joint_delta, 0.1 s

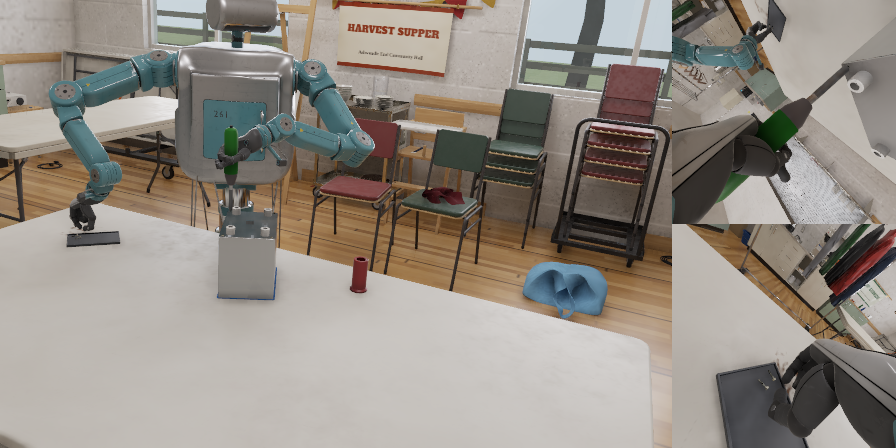R joints 64 60 -104 98 -117 91 -3, 311 -434 784, 0 1 -100, -63 -78 0, 3, tips 18 34 107, 18 60 108, 7 44 74. L joints 49 31 -57 114 24 -37 -60, 554 15 1075, 97 -15 -17, 18 97 16, 0, tips 18 -62 117, 22 -68 124, 5 -38 120. Torso joints 351. Base. Camera 2086 132 1459, -94 10 -33, 9 99 7

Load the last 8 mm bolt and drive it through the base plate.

R500500500500500500500499t500500500i500500500m500500500 L507499498494509500499500t504484490i498516494m500504498
